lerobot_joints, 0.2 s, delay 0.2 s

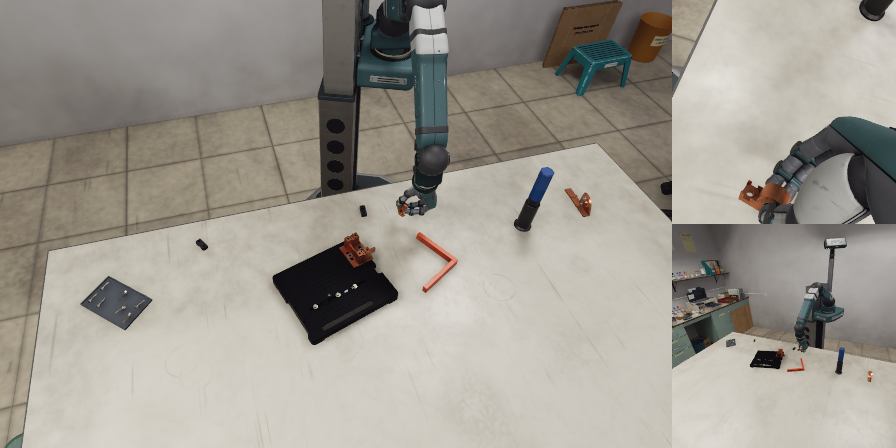R joints 77 52 85 53 -75, 142 -491 74, -63 16 -76, 77 7 -63, 10, tips 15 35 124, 23 60 125, 6 59 125. Torso joints 636. Base. Camera 81 -1397 1047, -9 64 -76, 99 14 0
{"j1.pos": 77.2, "j2.pos": 52.4, "j3.pos": 84.9, "j4.pos": 52.8, "j5.pos": -75.0, "grip.pos": 10, "thumb_x.pos": 15.4, "thumb_y.pos": 34.6, "thumb_z.pos": 124.1, "index_x.pos": 23.3, "index_y.pos": 59.7, "index_z.pos": 124.9, "middle_x.pos": 6.4, "middle_y.pos": 59.2, "middle_z.pos": 124.9, "t1.pos": 635.9, "forward.pos": 0.0, "left.pos": 0.0, "turn_left.pos": 0.0}

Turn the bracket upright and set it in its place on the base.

{"j1.pos": 75.3, "j2.pos": 55.0, "j3.pos": 81.5, "j4.pos": 60.2, "j5.pos": -88.2, "grip.pos": 0, "thumb_x.pos": 16.4, "thumb_y.pos": 45.1, "thumb_z.pos": 120.7, "index_x.pos": 22.9, "index_y.pos": 55.3, "index_z.pos": 124.0, "middle_x.pos": 5.7, "middle_y.pos": 54.0, "middle_z.pos": 123.3, "t1.pos": 636.0, "forward.pos": 0.2, "left.pos": 0.0, "turn_left.pos": 0.0}
